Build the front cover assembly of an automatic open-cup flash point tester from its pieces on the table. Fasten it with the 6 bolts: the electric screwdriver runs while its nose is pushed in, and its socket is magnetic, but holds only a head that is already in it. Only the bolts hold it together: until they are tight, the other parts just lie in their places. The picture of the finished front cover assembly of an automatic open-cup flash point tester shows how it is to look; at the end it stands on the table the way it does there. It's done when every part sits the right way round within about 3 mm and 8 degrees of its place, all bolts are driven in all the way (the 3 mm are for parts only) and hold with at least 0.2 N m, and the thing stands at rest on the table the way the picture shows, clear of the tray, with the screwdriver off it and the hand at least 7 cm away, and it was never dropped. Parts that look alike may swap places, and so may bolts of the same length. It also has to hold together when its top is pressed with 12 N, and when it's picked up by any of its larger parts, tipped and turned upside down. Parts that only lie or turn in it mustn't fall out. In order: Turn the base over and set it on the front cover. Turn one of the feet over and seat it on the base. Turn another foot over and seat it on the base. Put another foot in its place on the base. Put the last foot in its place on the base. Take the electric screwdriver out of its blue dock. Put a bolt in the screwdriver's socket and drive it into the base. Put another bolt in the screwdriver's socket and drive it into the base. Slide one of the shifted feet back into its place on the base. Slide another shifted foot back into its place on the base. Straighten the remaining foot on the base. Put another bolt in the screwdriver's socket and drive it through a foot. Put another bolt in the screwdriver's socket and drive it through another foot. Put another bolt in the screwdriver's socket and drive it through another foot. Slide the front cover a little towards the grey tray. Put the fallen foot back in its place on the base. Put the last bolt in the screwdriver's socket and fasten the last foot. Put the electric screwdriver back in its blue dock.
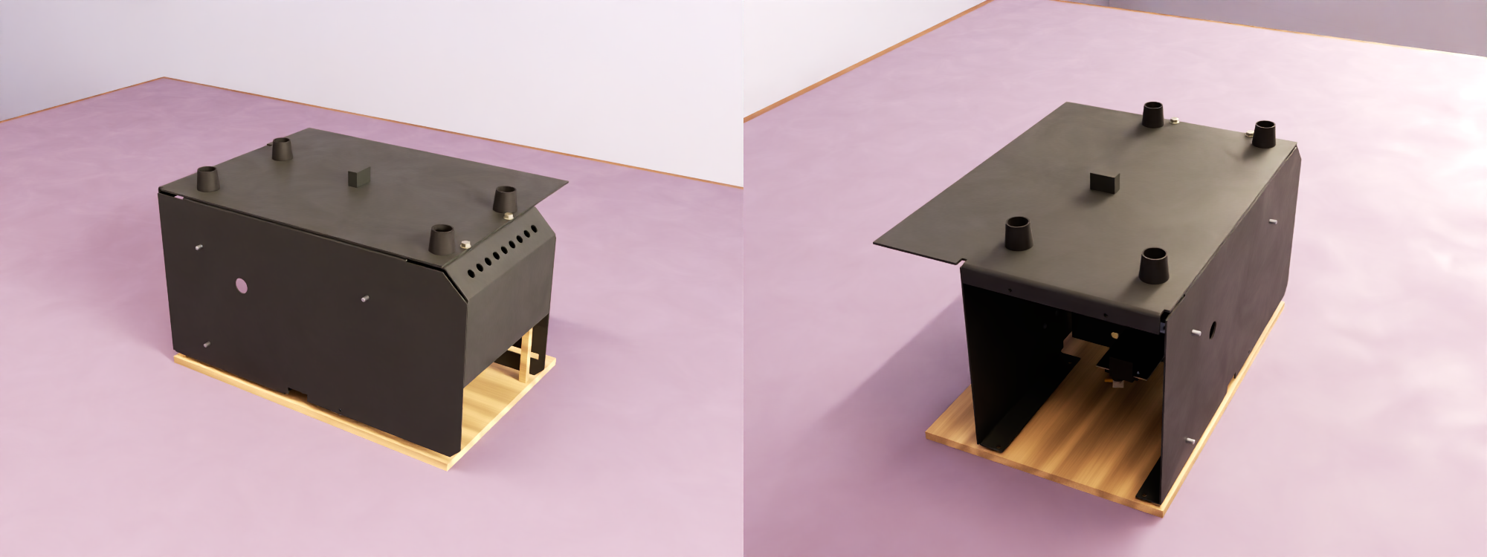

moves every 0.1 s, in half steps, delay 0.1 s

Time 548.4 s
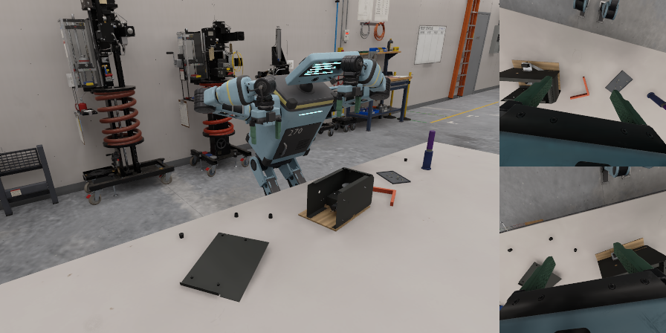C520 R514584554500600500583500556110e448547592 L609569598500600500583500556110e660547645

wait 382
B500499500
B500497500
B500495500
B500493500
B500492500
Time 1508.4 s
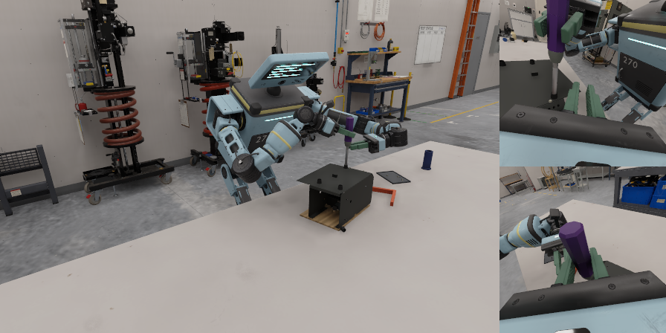C520 R602580554593538497497500400027e494607539 L605598570401514491491500600014e647595652

R497504501
R499506497
R501504498
R502504501
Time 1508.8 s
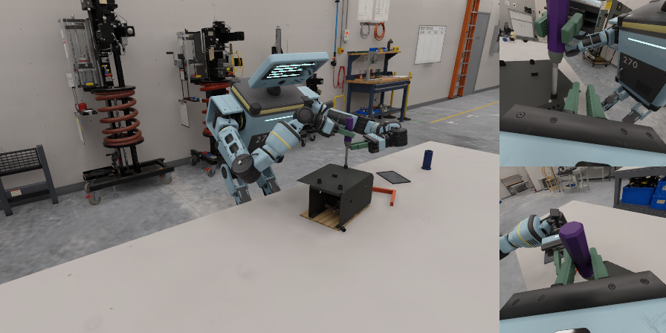C520 R602580554593537497497500400027e493608539 L605598570401514491491500600014e647595652

R501504503
R497502501
hold
R499502497
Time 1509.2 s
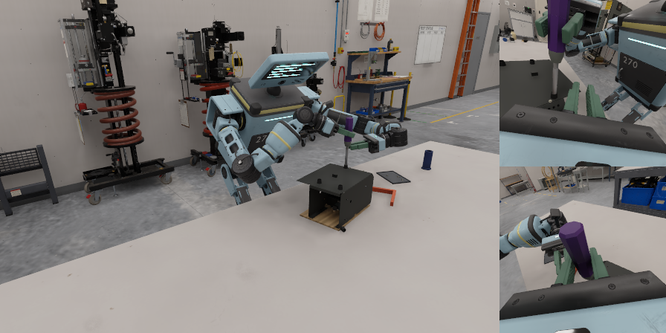C520 R602580554593537497497500400027e493608539 L605598570401514491491500600014e647595652

R502502497
R503502499
R501500503
R498500503
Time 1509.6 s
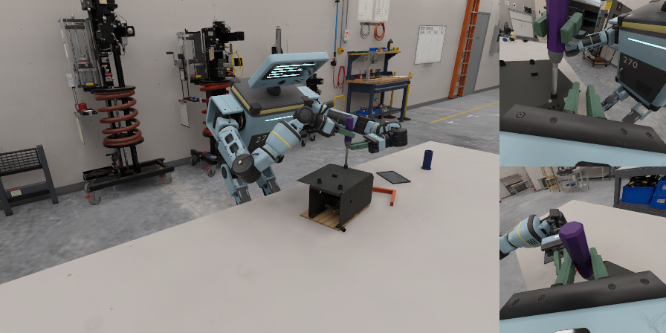C520 R602580554593537497497500400027e493608539 L605598570401514491491500600014e647595652

hold
R498500499
hold
hold
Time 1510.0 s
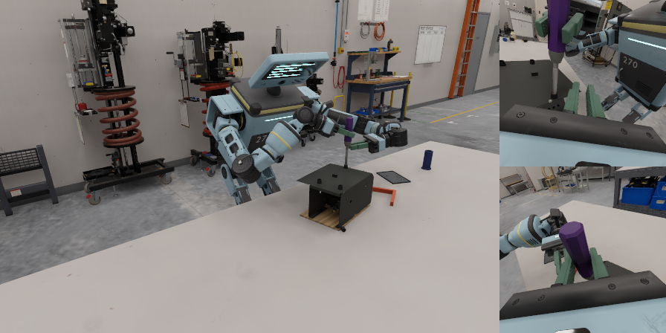C520 R602580554593537497497500400027e493608539 L605598570401514491491500600014e647595652

R500500500
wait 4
Re513516514
hold
hold
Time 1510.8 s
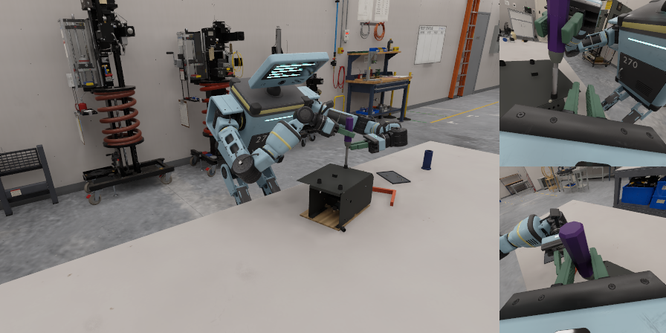C520 R602580554593537497497500400027e494609540 L605598570401514491491500600014e647595652

hold
R500502500
R500506500
hold
R500508500
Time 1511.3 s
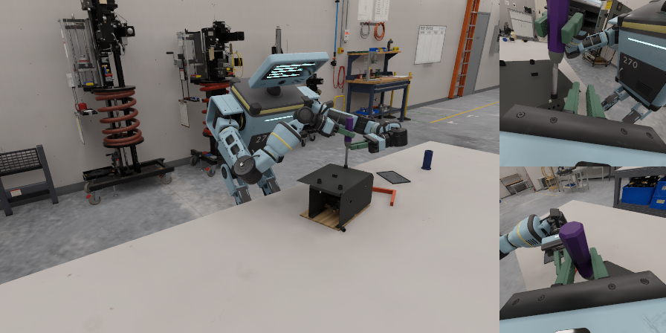C520 R602580554593537497497500400027e495610540 L605598570401514491491500600014e647595652

hold
hold
R500508500
hold
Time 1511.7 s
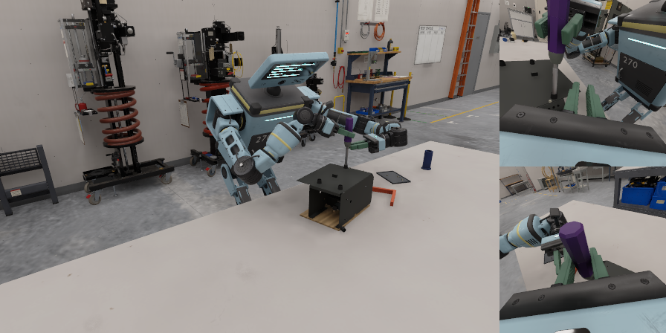C520 R602581554593537497497500400027e495610540 L605598570401514491491500600014e647595652

hold
hold
R501508498
hold
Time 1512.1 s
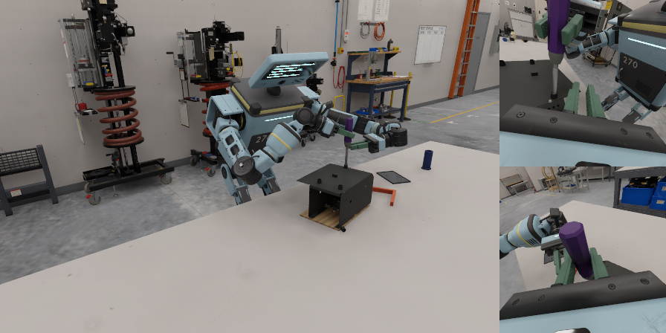C520 R602581554593537497497500400027e494611541 L605598570401514491491500600014e647595652

R500508500
hold
hold
R501510498
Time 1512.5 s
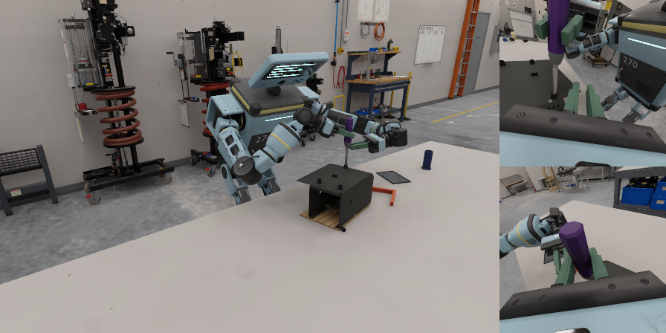C520 R602581554593537497497500400027e494611541 L605598570401514491491500600014e647595652

hold
hold
hold
hold
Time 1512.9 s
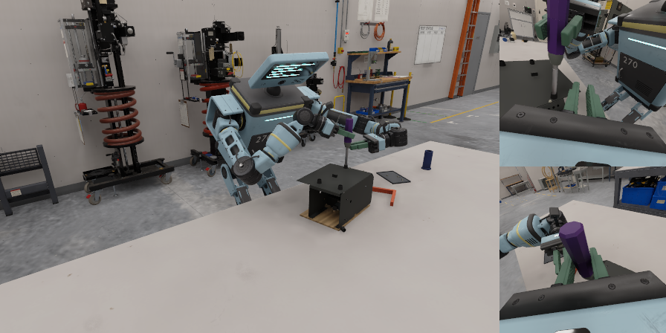C520 R602581554593537497497500400027e494611541 L605598570401514491491500600014e647595652

hold
hold
R500508500
R500510500
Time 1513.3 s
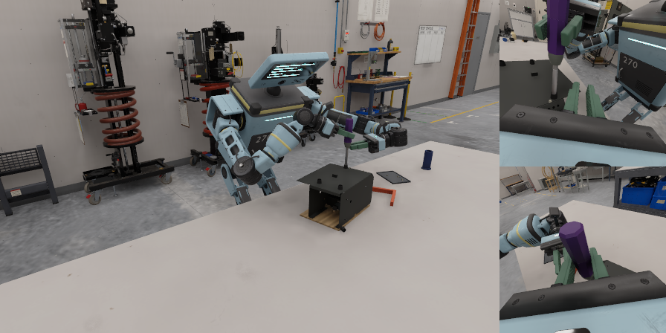C520 R602581554593537497497500400027e494611541 L605598570401514491491500600014e647595652

hold
hold
hold
hold
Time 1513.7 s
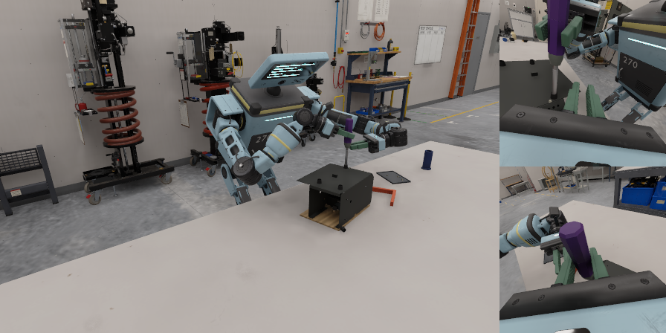C520 R602582554593537497497500400027e494611541 L605598570401514491491500600014e647595652

hold
hold
R501510498
hold
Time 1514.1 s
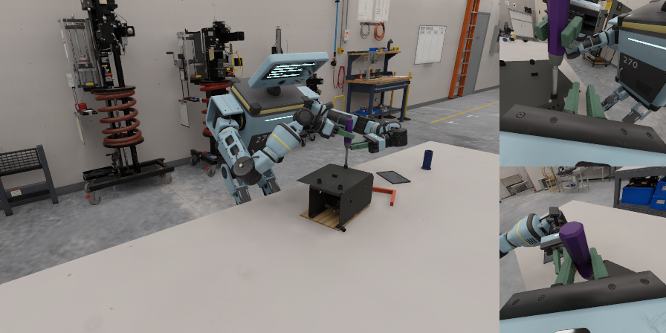C520 R602582554593537497497500400027e494611541 L605598570401514491491500600014e647595652

hold
hold
hold
hold
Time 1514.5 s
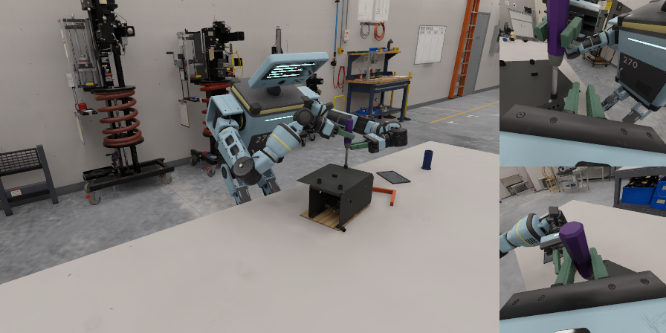C520 R602582554593537497497500400027e494611541 L605598570401514491491500600014e647595652

R500510500
hold
hold
hold
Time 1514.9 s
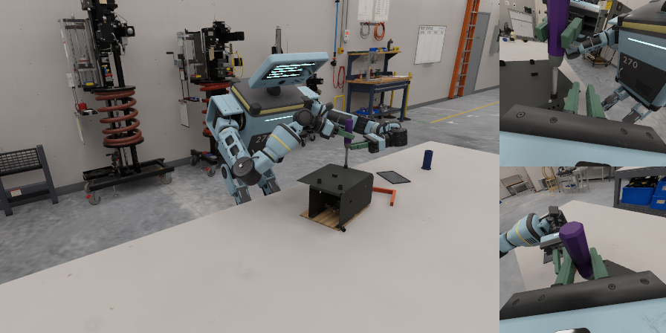C520 R602582554593537497497500400027e494612541 L605598570401514491491500600014e647595652

hold
hold
hold
hold
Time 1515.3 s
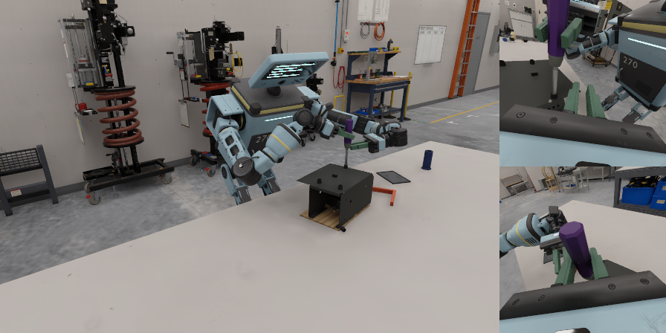C520 R602582554593537497497500400027e494612541 L605598570401514491491500600014e647595652

hold
hold
Re512520518
hold
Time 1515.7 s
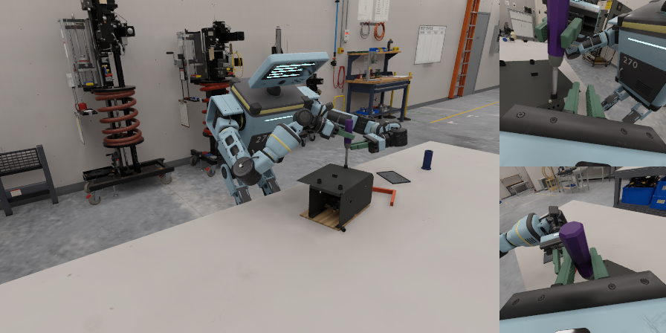C520 R602582554593537497497500400027e494612541 L605598570401514491491500600014e647595652

hold
hold
R500504500
R500500500
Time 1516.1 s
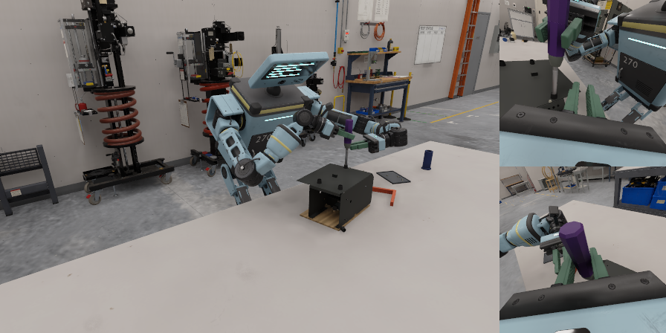C520 R602582554593537497497500400027e495614543 L605598570401514491491500600014e647595652

R500496500
R500494500
R500490500
R500486500
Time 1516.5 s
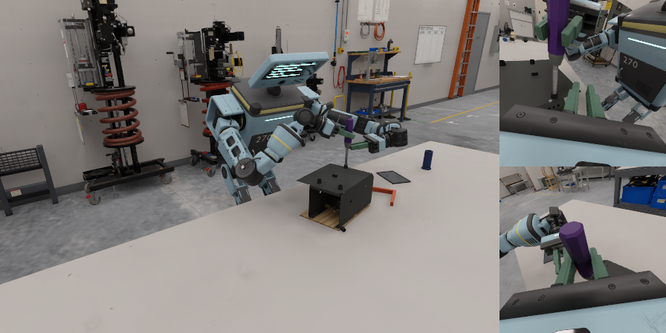C520 R602582554593538497497500400027e496613543 L605599570401514491491500600014e647595652

R497482501
R497488501
R500492500
R502492501
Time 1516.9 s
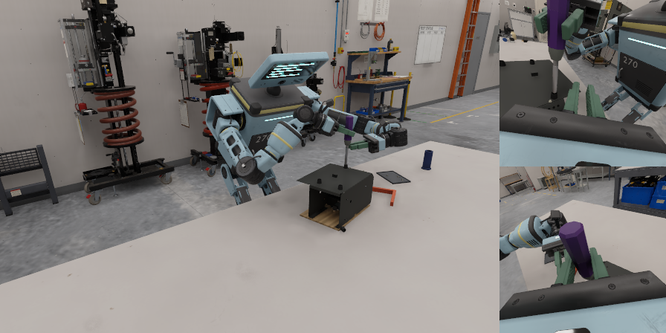C520 R602579554593538497497500400027e497611542 L605598570401514491491500600014e647595652

R502494501
hold
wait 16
R500494500 L505502503499500497503
R500484500 L512508508500502493500
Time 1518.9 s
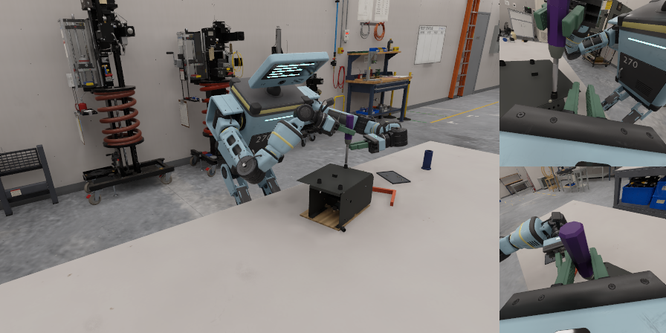C520 R602578554593538497497500400027e497611542 L605598570401514491491500600014e647595652

R499464502 L526518515501502484493
R499444502 L543528525502504477500
R499430502 L557534534502504470500
R500424500 L563540536502506465500
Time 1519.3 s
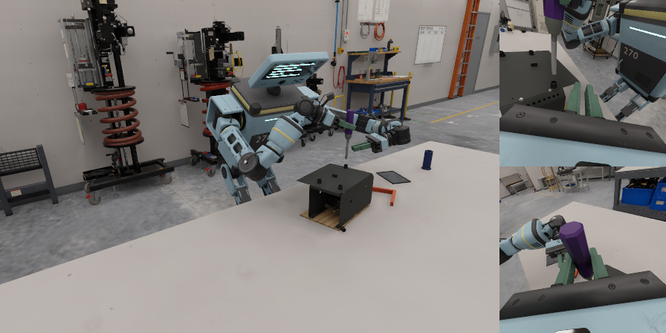C520 R602571554593538497497500400027e500606541 L610602573403525493493500600009e649593653

R498430499 L566542538503506463500
R498444499 L568544539503506463500
R498462499 L570542539501506464500
R500476500 L568540539501506464503
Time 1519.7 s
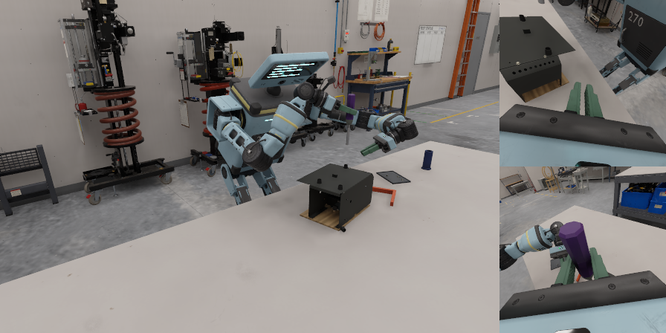C520 R602557554593538497497500400027e505595539 L625611582413549497497500600009e651588658

R500488500 L568538539500506461491e511476527
L569538541500506461500
L572538540501506464500
L573540538501506464500
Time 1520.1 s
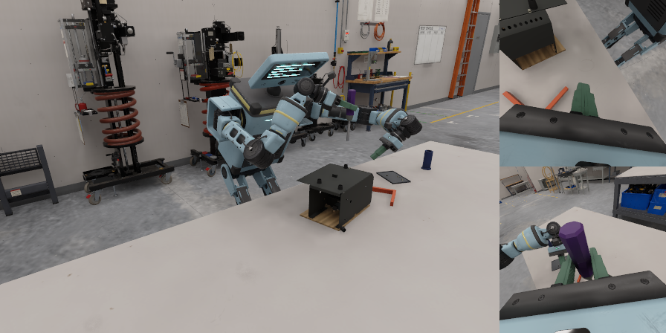C520 R602553554593538497497500400027e506593538 L640620590430571501501500600000e653584663

L571540537499506463500
L571538537497506462500
L571536537496506463500
L571538537498506464500
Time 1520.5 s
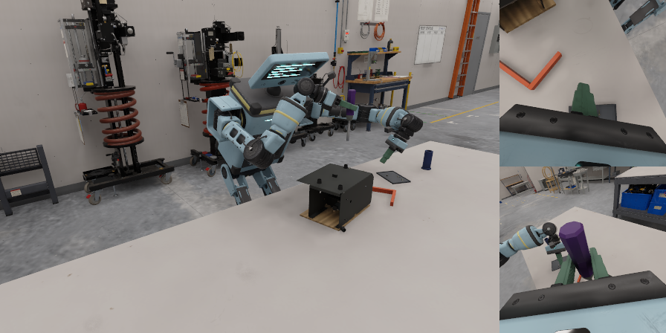C520 R602553554593538497497500400027e506593538 L656629599452588502506500600000e654582670

L570540536498506464500e503490534
L571538535496506463500
L569538533496504463500
L560542532497504466500
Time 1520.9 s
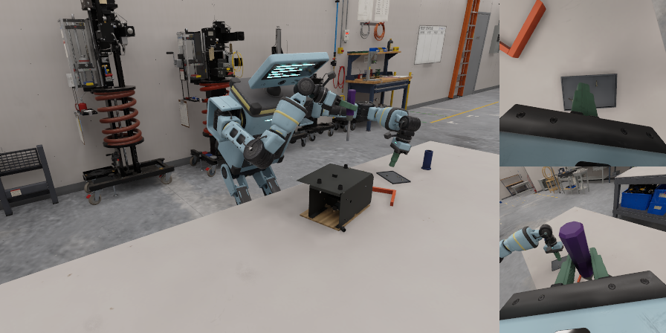C520 R602553554593538497497500400027e506593538 L671637606477597502510501599000e655581677

L547540523497504473500
L531538514498502482500
L516532509498502489500
L505520503
